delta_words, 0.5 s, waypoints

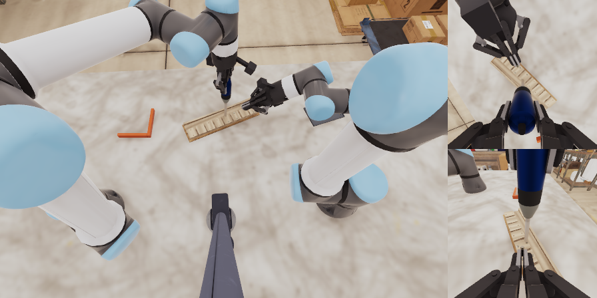R 92 727 509, -82 57 -4, -5 0 100, 2. L 6 614 517, 3 100 -1, -36 0 -93, 36. Camera 841, 0 91 41, 100 0 0

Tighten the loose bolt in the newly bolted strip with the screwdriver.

R right 0 tipaway 0 close 2 L right 2 down 4 away 2 tipaway 0 close 10
